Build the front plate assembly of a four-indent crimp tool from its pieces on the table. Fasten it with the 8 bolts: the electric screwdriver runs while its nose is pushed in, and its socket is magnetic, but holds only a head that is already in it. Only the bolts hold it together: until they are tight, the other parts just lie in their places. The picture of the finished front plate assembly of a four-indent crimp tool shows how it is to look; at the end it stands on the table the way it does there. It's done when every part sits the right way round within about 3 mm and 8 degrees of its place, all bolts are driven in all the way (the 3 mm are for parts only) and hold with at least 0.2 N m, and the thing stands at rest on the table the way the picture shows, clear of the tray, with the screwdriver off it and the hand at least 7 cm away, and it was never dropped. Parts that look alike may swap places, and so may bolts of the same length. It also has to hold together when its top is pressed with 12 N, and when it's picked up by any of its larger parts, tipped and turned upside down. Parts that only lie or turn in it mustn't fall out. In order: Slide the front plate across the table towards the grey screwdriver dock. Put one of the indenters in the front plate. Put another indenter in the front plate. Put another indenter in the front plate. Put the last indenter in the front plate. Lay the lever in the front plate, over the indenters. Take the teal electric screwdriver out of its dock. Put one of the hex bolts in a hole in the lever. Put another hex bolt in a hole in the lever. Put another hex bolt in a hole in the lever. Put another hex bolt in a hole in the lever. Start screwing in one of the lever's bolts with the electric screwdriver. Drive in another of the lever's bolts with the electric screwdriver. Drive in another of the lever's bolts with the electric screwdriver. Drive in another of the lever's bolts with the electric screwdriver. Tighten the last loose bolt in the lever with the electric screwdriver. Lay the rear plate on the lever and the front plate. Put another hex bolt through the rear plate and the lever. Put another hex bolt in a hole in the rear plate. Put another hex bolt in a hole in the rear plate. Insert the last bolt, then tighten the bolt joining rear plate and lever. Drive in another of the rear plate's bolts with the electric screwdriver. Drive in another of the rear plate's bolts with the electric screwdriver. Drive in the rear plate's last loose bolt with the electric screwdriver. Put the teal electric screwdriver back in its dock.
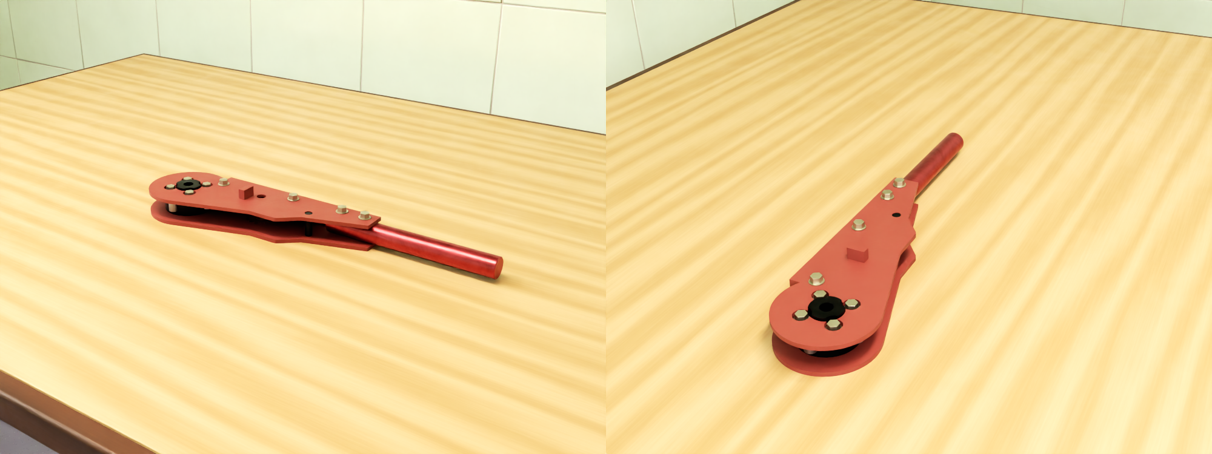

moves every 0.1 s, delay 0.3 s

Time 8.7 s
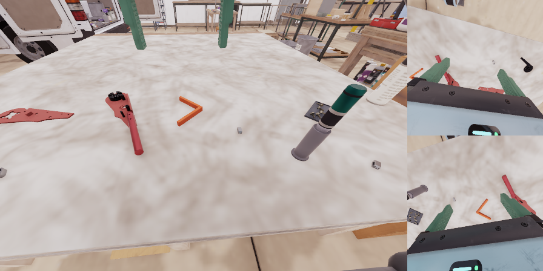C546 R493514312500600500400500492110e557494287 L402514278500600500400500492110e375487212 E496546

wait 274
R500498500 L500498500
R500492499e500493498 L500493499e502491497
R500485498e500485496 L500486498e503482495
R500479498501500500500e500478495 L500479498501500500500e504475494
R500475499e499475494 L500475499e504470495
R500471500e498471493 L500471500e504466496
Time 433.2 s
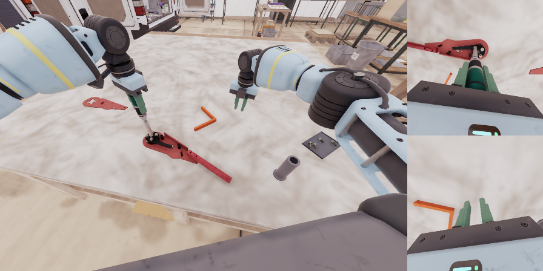C548 R544603382500600500588500453022e574541311 L445576348500600500421500561030e407532282 E490549

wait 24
L503501498500500503500
L507505495500500506500
L509506495501500508500
L507504496501500507500
L504502497501500504500
hold
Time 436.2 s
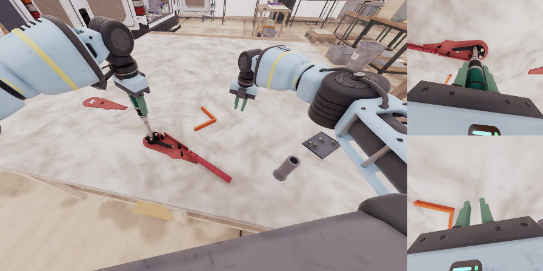C548 R544603382500600500588500453022e574541311 L447578347495600500421496561030e408532282 E490549

hold
hold
hold
hold
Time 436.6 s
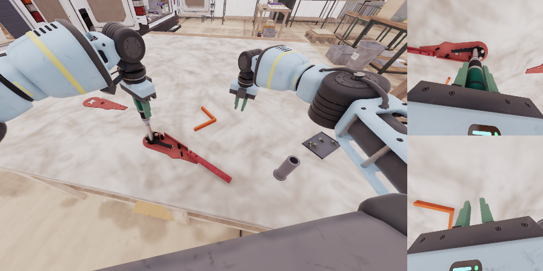C548 R544603382500600500588500453022e574541311 L449579346489599502421490561030e409532283 E490549

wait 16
L500501500
L499504501
L498506501
L498506500
L499507500
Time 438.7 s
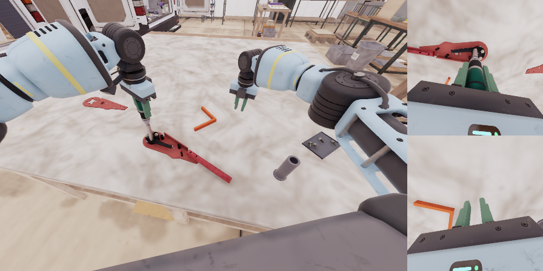C548 R544603383500600500588500453022e574541311 L448580346489599502421490561030e409532283 E490549

R500500501 L499507500
hold
L499506501
L500507501500500500500
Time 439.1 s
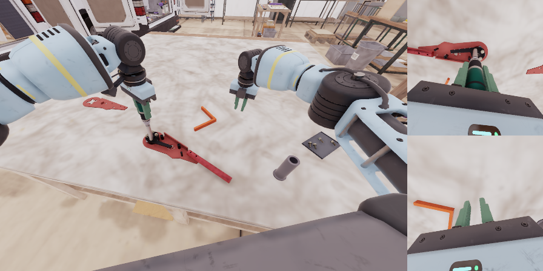C548 R544603383500600500588500453022e574541312 L448581346489599502421490561030e409533283 E490549

L499507499
R500500500 L497506499498500499500
L494506500498500496500
L492507500498500495500
